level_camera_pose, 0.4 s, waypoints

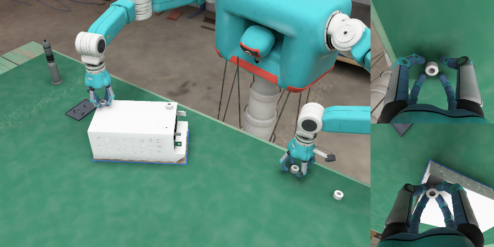R -281 701 914, 0 100 0, 91 0 -42, 21, tips 0 -17 124, 17 0 123, 0 18 123, -17 0 123. L 358 833 732, 0 100 0, 10 0 -100, 43, tips 0 29 123, 28 0 123, 0 -28 123, -29 0 123. Base. Camera 848, 0 66 75, 100 0 0
R430675479500600500591500458021t500500500i500500500m500500500r500500500 L589708433500600500510500400043t500500500i500500500m500500500r500500500 B500500500

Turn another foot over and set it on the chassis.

R430676479500600500591499458030t500495500i505500500m500505500r495500500 L589708433500600501510500400013t500484500i488500500m500512500r517500500
